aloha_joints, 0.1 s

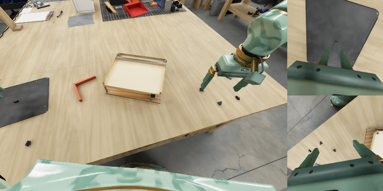R joints 107 57 -92 118 -122 111 -156, 448 -253 952, 0 0 -100, 0 100 0, 110. L joints 111 79 -122 52 131 -87 114, 402 707 851, 0 0 -100, 88 48 0, 32. Torso joints 257. Base. Camera 170 7 1278, 54 5 -84, 9 -100 0
[1.929, 1.377, -2.131, 0.905, 2.294, -1.521, 1.990, 0.29, 1.862, 1.003, -1.601, 2.061, -2.133, 1.943, -2.715, 1.00, 0.257, 0.000, 0.000, 0.000]

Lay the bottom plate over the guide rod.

[1.878, 1.357, -2.134, 0.875, 2.317, -1.476, 1.962, 0.29, 1.862, 1.002, -1.601, 2.061, -2.133, 1.943, -2.715, 1.00, 0.257, 0.000, 0.000, 0.000]
